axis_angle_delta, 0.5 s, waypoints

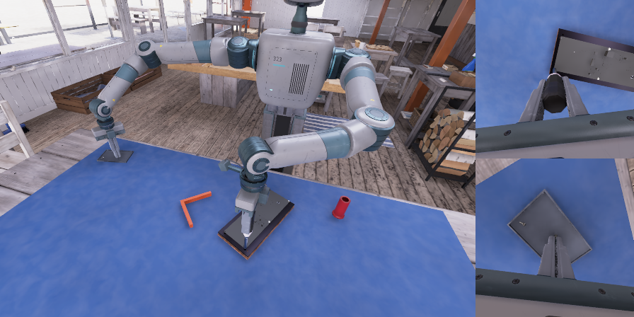R 402 -777 15, 0 0 -100, -83 56 0, 2. L 705 -11 159, 0 0 -100, -100 6 0, 32. Base. Camera 1121 57 726, -77 -20 -61, -29 96 4

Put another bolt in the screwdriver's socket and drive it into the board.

right position: 0.0 0.0 0.0; rotation: 0.55 -0.06 0.83 0.6; gripper: 0.5
left position: 0.0 0.0 -0.5; rotation: -0.89 -0.43 0.18 0.2; gripper: 2.2
base: 0.0 0.0 0.0
